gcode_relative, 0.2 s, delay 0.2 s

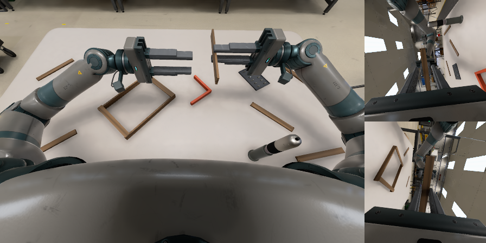R 479 -95 283, 1 100 -1, 0 1 100, 24. L 438 -8 280, 0 -100 0, 0 0 -100, 44. Base. Camera 115 1 568, 42 1 -91, 2 -100 0

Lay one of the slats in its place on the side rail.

T1 G91 G1 X0.1 Y0.4 Z-0.4 A0.0 B0.0 C0.0 S21.9
T2 G91 G1 X0.1 Y-0.1 Z-0.4
